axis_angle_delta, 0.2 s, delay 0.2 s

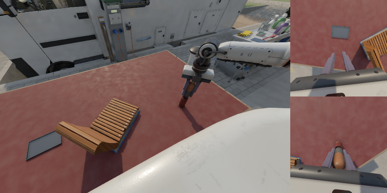R 382 -420 124, -1 0 -100, -71 -70 1, 33. L 381 374 258, 0 0 -100, 34 -94 0, 32. Base. Head -25 50. Camera 140 -33 553, 58 -27 -77, -42 -91 0

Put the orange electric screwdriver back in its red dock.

right position: 0.0 0.0 -0.4; gripper: 0.0
left position: 0.0 0.0 0.0
base: 0.0 0.0 0.0
